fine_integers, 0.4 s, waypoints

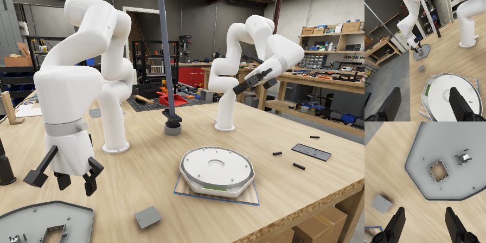R 492 -474 133, 0 0 -100, -65 -76 0, 72. L 439 89 337, 0 -91 -42, -87 21 -45, 84. Camera 979 -419 456, -84 41 -34, 43 90 2
49231,-47429,13293,-29454,10864,73,7198,43875,8911,33745,11398,-19699,12524,8399

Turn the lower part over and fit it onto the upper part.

50189,-50411,11169,-26439,17039,38,7198,43872,8913,33747,11393,-19694,12526,8399
